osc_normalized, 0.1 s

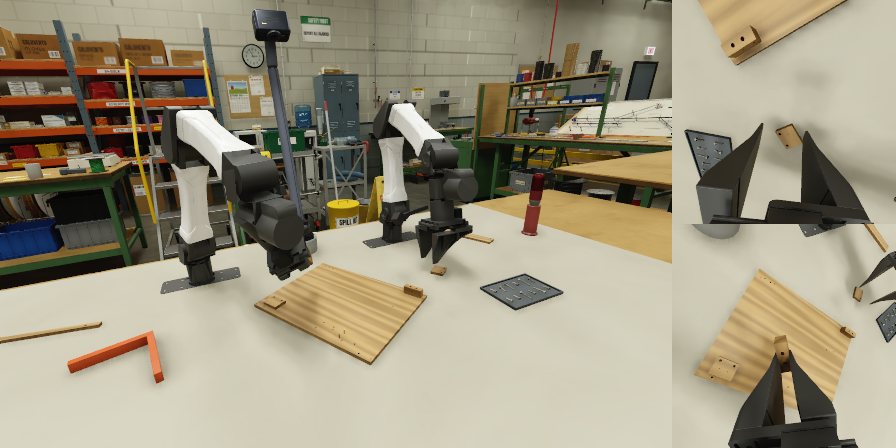R 297 -69 884, -24 53 -81, 34 83 44, 13. L 316 248 816, 16 1 -99, -98 11 -15, 52. Camera 891 -222 1161, -88 34 -33, 38 93 -5

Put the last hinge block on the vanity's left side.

[0.000, 0.000, 0.000, 0.000, 0.000, 0.000, 0.92, 0.002, 0.032, -0.014, -0.043, 0.021, 0.159, -0.38]
